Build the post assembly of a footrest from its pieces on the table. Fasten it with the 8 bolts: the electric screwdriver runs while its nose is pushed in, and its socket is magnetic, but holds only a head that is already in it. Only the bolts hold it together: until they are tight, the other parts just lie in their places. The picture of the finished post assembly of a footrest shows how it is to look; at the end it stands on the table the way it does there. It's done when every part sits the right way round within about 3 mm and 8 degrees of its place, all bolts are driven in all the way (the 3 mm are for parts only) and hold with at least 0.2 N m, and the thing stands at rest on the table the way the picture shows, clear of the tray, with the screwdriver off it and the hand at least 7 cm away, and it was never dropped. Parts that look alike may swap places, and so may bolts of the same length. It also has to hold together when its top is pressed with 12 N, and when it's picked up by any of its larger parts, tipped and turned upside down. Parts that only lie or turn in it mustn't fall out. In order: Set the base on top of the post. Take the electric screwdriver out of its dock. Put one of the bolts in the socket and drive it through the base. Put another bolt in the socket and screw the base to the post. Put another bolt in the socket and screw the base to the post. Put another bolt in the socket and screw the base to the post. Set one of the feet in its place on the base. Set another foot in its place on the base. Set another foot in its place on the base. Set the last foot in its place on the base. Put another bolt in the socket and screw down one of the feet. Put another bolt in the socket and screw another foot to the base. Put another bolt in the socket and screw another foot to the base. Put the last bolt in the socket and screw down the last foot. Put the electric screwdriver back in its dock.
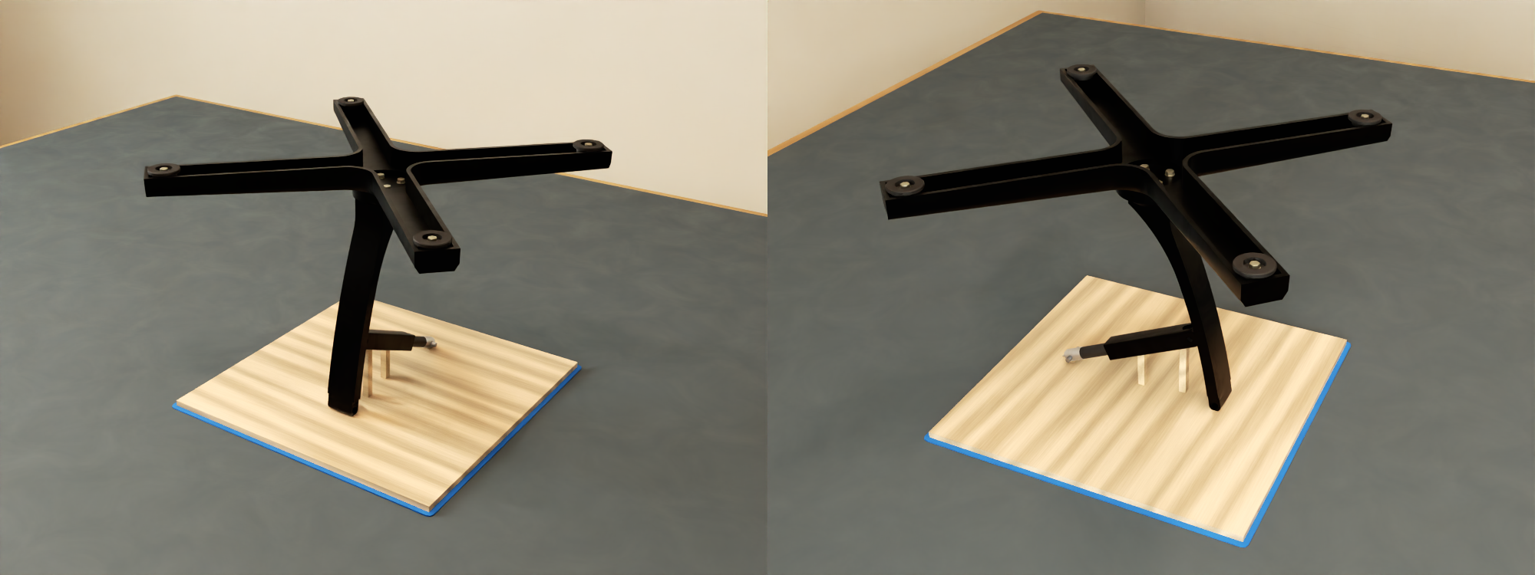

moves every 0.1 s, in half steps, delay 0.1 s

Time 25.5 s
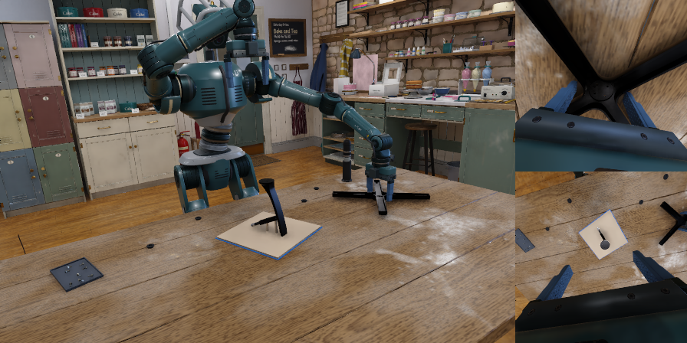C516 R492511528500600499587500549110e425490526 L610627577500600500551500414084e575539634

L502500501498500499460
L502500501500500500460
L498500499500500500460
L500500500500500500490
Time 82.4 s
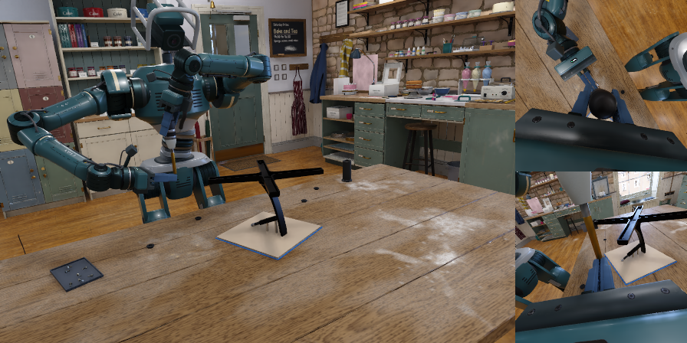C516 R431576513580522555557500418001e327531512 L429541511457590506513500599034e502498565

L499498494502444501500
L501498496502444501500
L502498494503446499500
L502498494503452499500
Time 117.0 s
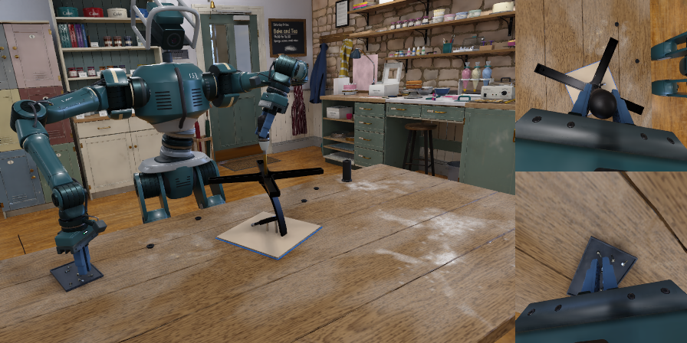C516 R375625465499600500486500401008e334523507 L499548517458590488472499596034e536505599

hold
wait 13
L500504500
L499512502
L499512502
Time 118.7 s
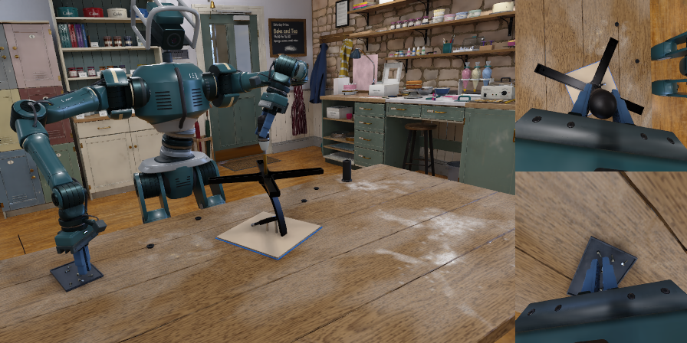C516 R375624465499600500486500401008e334523507 L499549517458590488472499596034e536506599

hold
hold
hold
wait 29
R500502500500504500500 L500502500
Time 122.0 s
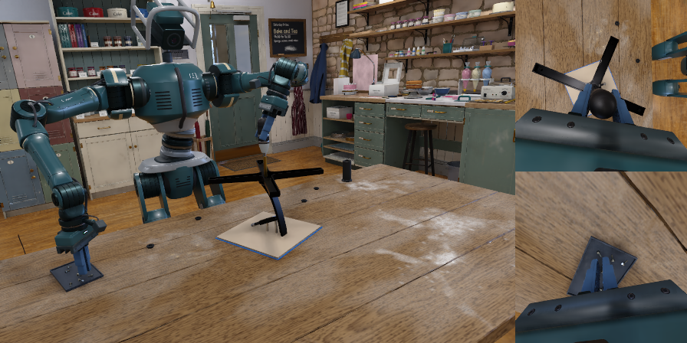C516 R375624465499600500486500401008e334523507 L499550517458590488472499596034e536506599

R503506499500510500500 L500506500
R504508501500510500500 L500508500
R503510499500508500500 L500510500
R501510498 L500514500
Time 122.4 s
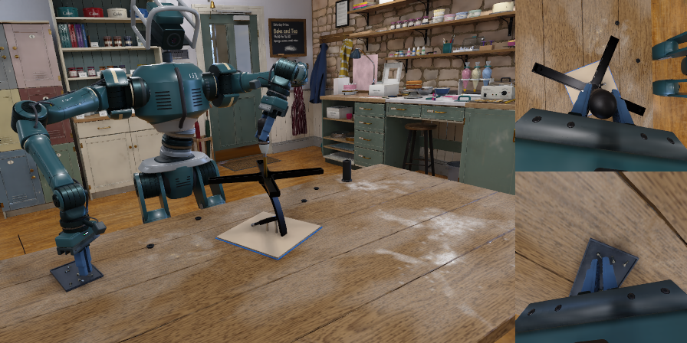C516 R375626465499600500480500402008e335524506 L499551518458590488471499596034e536507599

R501508498 L500516500
R500506500 L500516500
R500506500 L500516500
R500506500
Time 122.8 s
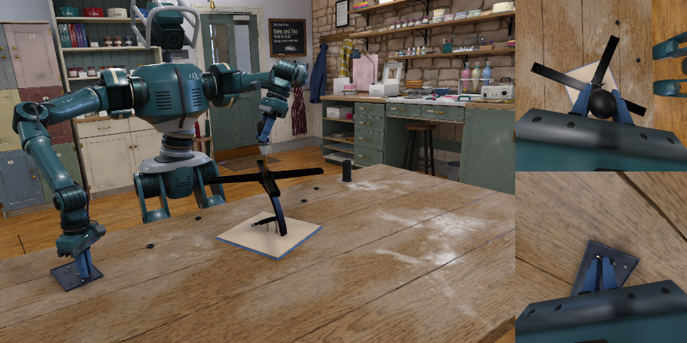C516 R375627465499600500480500402008e335525506 L499552518458590488471500596034e536507599

R501506498 L501516498
R501506498
hold
R501504498500500500492
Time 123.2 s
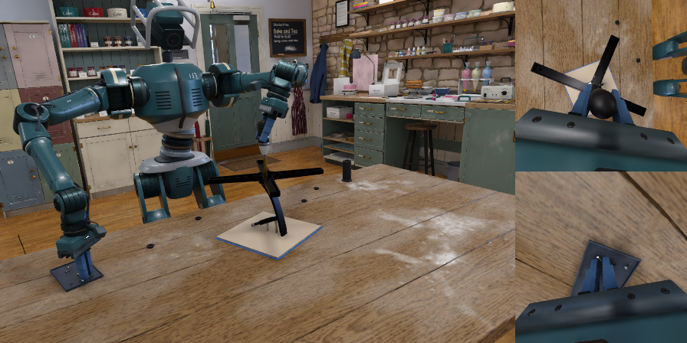C516 R375628465499600500480500402008e336525506 L499552518458590488472499596034e536507599

hold
hold
hold
R499504497
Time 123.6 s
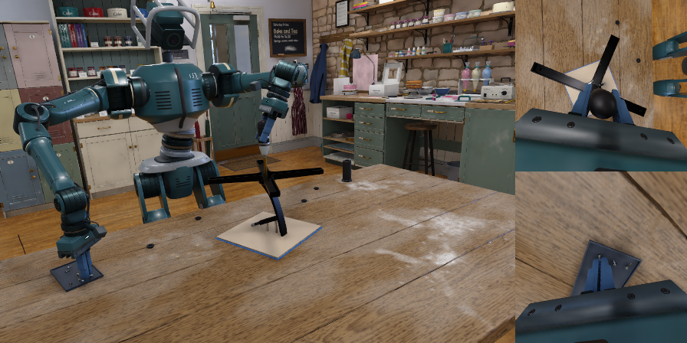C516 R375628465499600500480500402002e336525506 L499552518458590488472499596034e536507599

hold
hold
hold
hold
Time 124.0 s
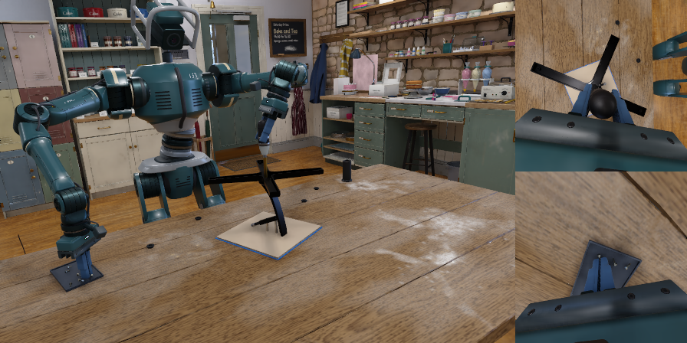C516 R375628465499600500480500402002e336525506 L499552518458590488472499596034e536507599

hold
L498516499
hold
hold
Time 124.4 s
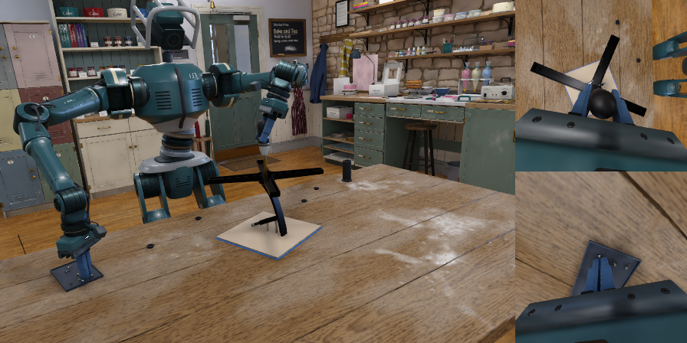C516 R375628465499600500479500402002e336525506 L499552518458590488471500596034e536507599

hold
hold
hold
hold
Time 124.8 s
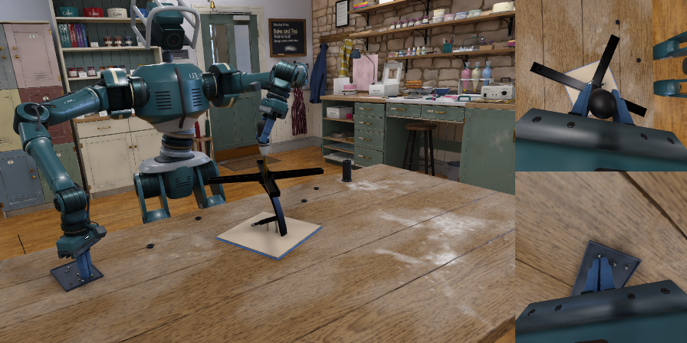C516 R375628465499600500479500402002e336525506 L499552518458590488471500596034e536507599

hold
hold
hold
hold
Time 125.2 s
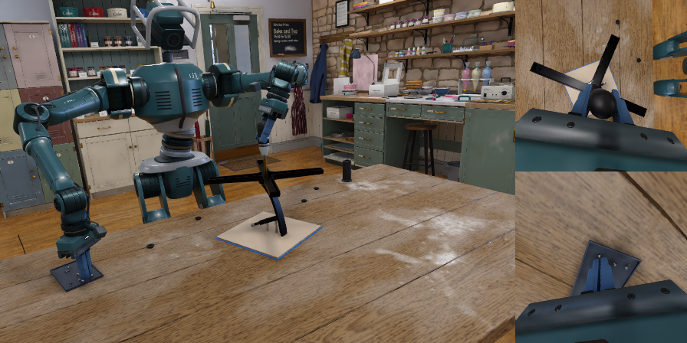C516 R375628465499600500480500402002e336525506 L499553518458590488471500596034e536507599

hold
hold
hold
hold
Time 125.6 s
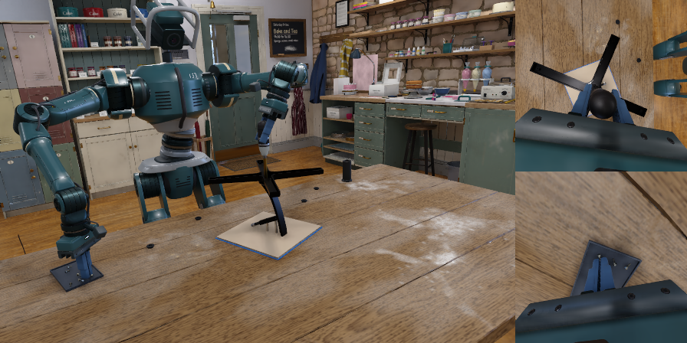C516 R375628465499600500480500402002e336525506 L499553518458590488471500596034e536507599

hold
hold
hold
hold
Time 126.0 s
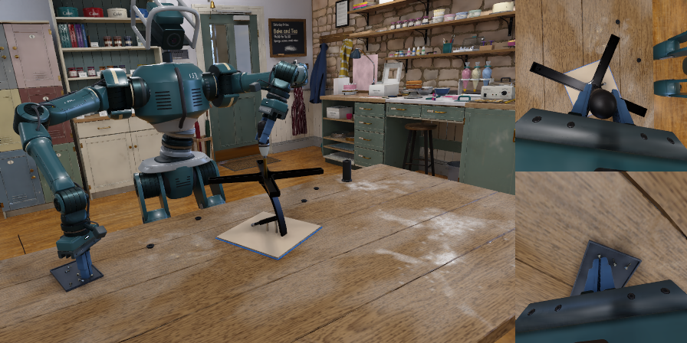C516 R375628465499600500480500402002e336525506 L499553518458590488471500596034e536507599

hold
hold
L501512498500500500500
hold
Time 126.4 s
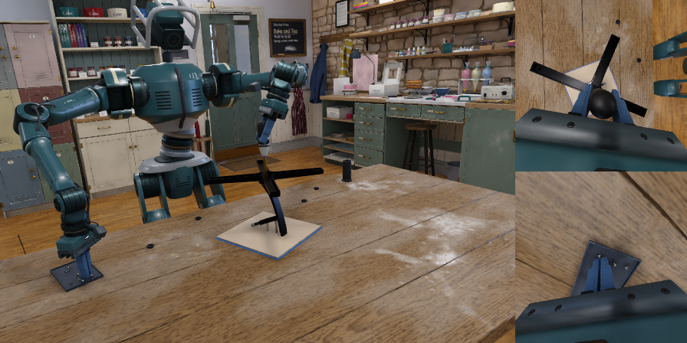C516 R375628465499600500479500402002e336525506 L499553518458590488471500596034e536507599

hold
hold
hold
hold
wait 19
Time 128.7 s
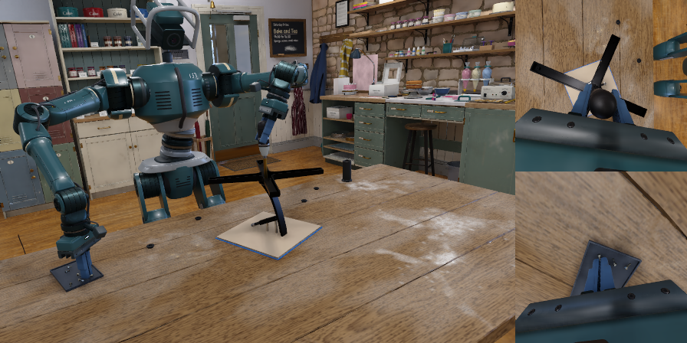C516 R375628465499600500479500402002e336525506 L499553518458590488471499596034e536507599

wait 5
R501500498 L500510500
R500494500501498498500 L500506500
R507478505502496494500 L500498500
R517456511503492485500 L500486500
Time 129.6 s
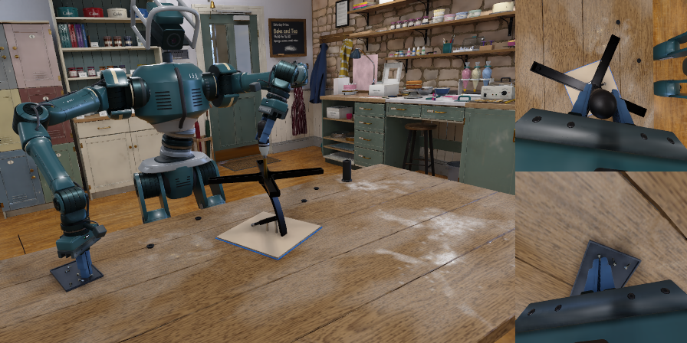C516 R375626465501600501481501402002e334524506 L499552518458590488471499596034e536507599

R533438520506488473500 L498472499
R543428532510482461500 L496450499
R556428543510478454500 L481442499
R565436554509476451500e460488526 L457454495500498500500
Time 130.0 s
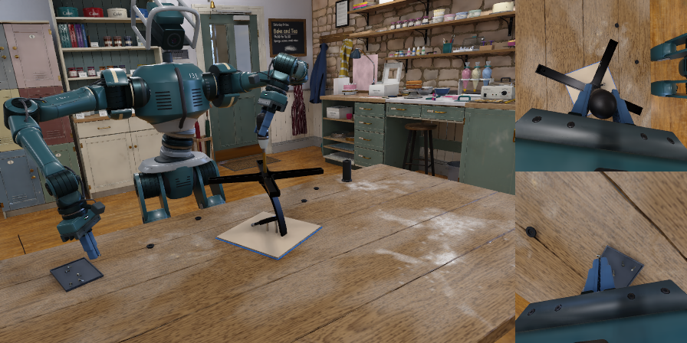C516 R384612471525596507494509401002e324520512 L498544517458590488471500596034e536504598

R573444560511476452500 L432468493500496500500
R575448563511476452500 L412480491500496500500
R577448565511476452500 L400488490500494500500
R577448565509478451500 L396488489500494500500
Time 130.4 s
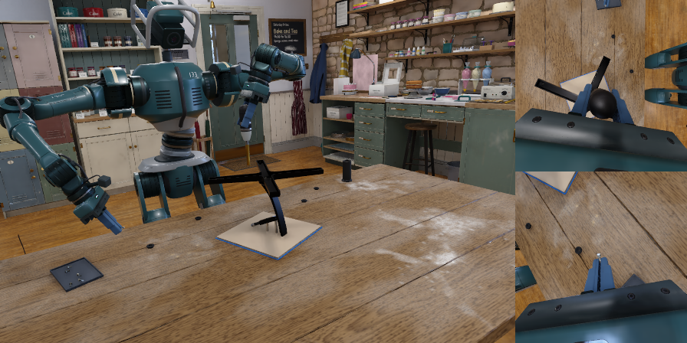C516 R399600484554582521516515402002e319521515 L481539516459590487468499595034e532499592

R577446565509476451500 L396488489500494500500
R574446565511476452500 L396488489499496502500
R573446567511476452500 L397488491499496502500
R571448566511476452500 L400488490500494500500
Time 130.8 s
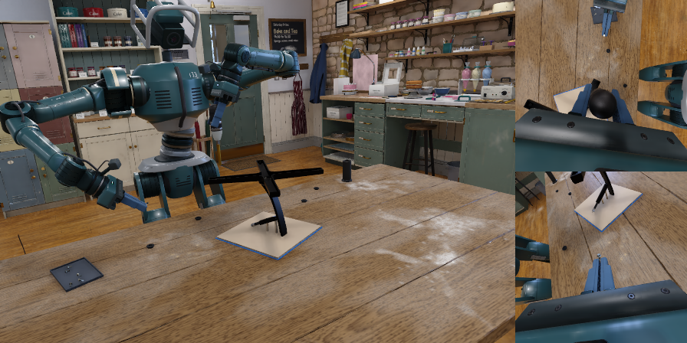C516 R415589497573557537537512408002e320525516 L459537513459590485464499593034e524496583

R569446566511476452500e522526489 L399490489500494500500
R564448563510478454500 L401492488500494500500
R553454553508482460500 L412498491
R540466537505486472500 L427504494499498502500
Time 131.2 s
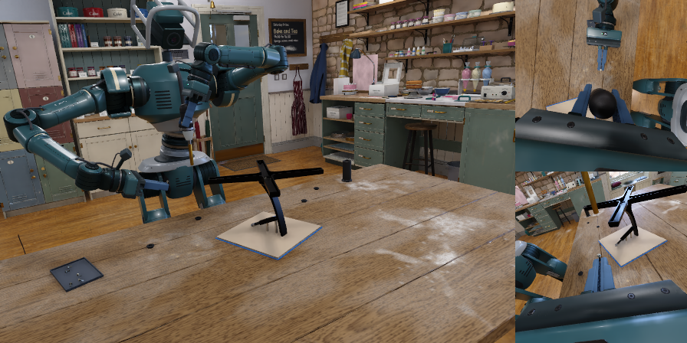C516 R428579510580529552553503416002e325531513 L439536511460590484461499592034e513492574

R524480521504492483500 L444508493
R510492510 L465508495
L479506498
hold
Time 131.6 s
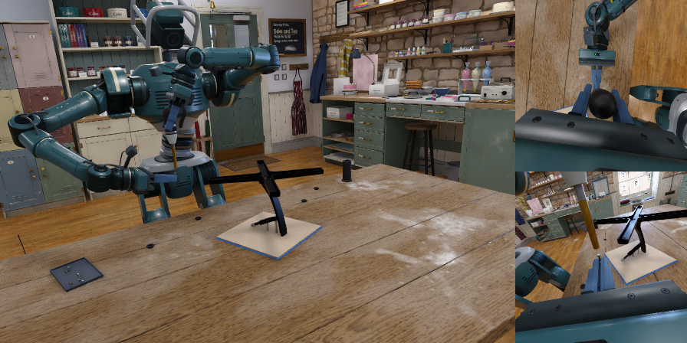C516 R431576513580522555557501418002e327533513 L430538510460590483460499592034e507492570

hold
R500500500
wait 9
L501502498
L501506496
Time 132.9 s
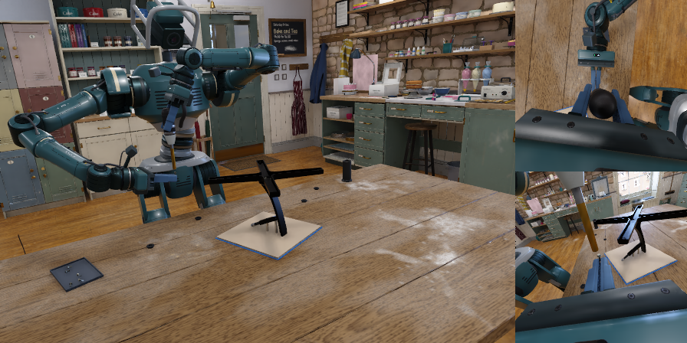C516 R431576513580522555556501417002e327533513 L430538510460590483460499592034e507492570

L499510494
L499508497
L500506500
hold
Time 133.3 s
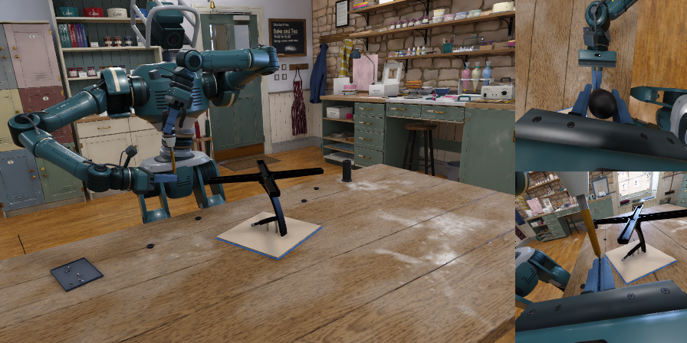C516 R431576513580522555556501417002e327533513 L430540510460590483460499592034e507493569

L500502500
hold
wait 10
R500498500499500497500
hold
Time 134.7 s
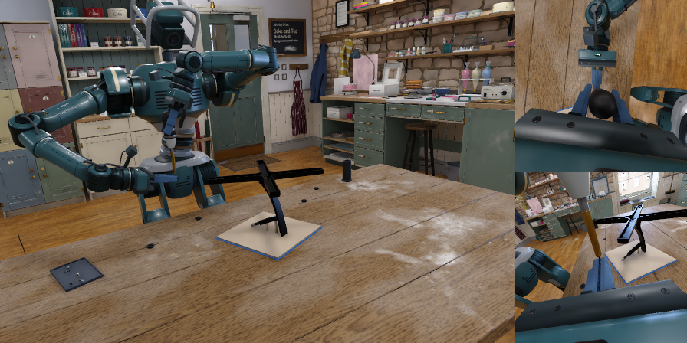C516 R431576513580522555556500417002e327533513 L430540510460590483460499592034e507493569

hold
hold
L499500502500516500500
L499500504500538500500
L498500506500552500500
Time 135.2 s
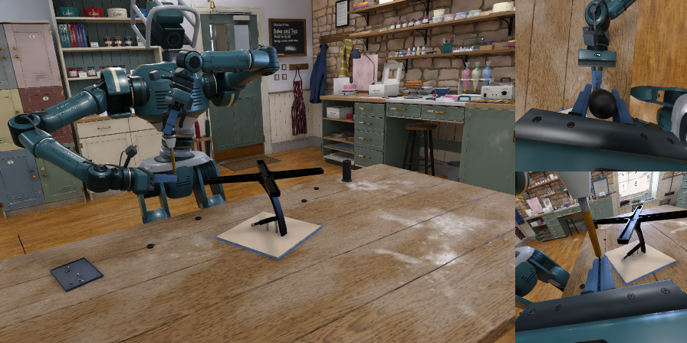C516 R431576513581522555556500417002e327533513 L430540510459590487468499595034e506495568

L498502506500556500500
L498500506498556499500
L498500506500554500500
L500500507500554500500
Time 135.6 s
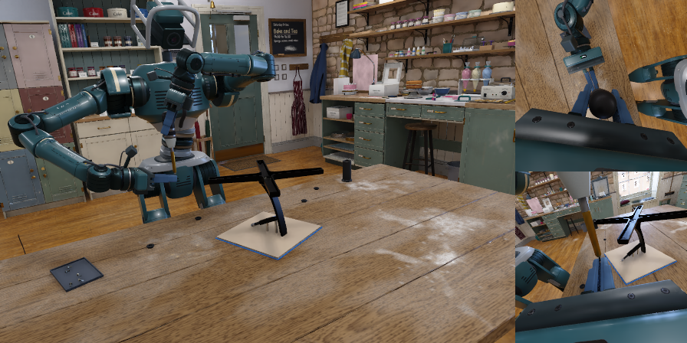C516 R431576513581522555556500417002e327533513 L429540511457590504507499600034e502499565

L501500506499556502500
L501500506499556502500
L501498506500554500500
L501498506500554500500
